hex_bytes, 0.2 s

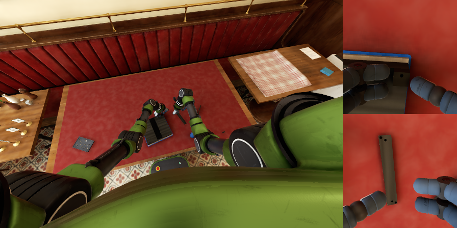R 80 864 458, 18 97 14, 81 -23 55, 28, tips 0 -22 129, 12 22 130, -12 22 130. L -88 943 463, 2 100 1, 91 -3 41, 21, tips 0 20 130, 12 -19 131, -12 -19 131. Base. Camera 1737, 0 90 44, 100 0 0

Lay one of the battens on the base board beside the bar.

7FE7CF97B93F7D8826BF9800800800800800800800800800800800800800800800D3C800800800800800800800800800800800800
